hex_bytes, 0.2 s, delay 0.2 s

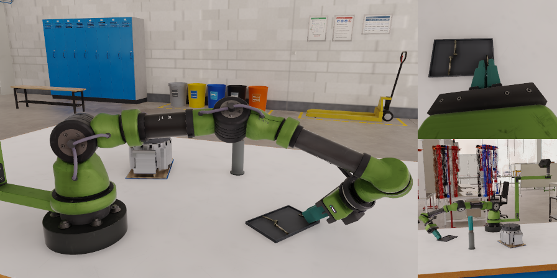R 242 360 670, -39 67 63, 76 -16 63, 8. Camera 383, 0 26 97, 100 -1 0

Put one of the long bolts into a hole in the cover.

85D8197A6800800800FFE
